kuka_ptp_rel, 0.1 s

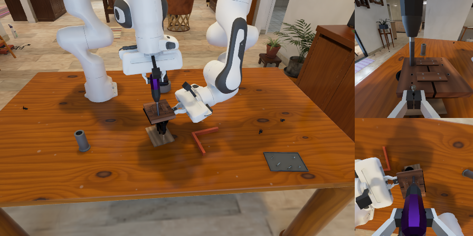R joints 16 -6 24 129 4 54 29, 452 -27 311, 2 4 -100, 14 -99 -4, 32. L joints 11 12 14 153 129 66 10, 424 52 149, 30 -93 -21, -95 -31 0, 2. Camera 1118 3 669, -78 6 -63, 7 100 1

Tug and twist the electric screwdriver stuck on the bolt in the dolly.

R: GRIP(23.7)
L: GRIP(0.0)
